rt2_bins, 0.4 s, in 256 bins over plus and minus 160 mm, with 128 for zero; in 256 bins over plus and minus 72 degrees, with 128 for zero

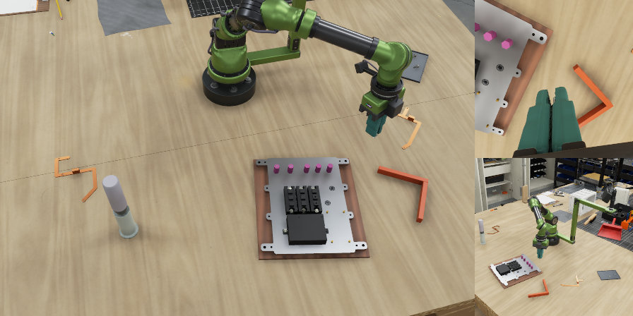R 410 270 181, 5 2 -100, -41 91 0, 7. Camera 1047 -240 1033, -59 15 -79, 24 97 0

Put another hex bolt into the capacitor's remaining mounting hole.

0 158 103 117 130 124 67 254
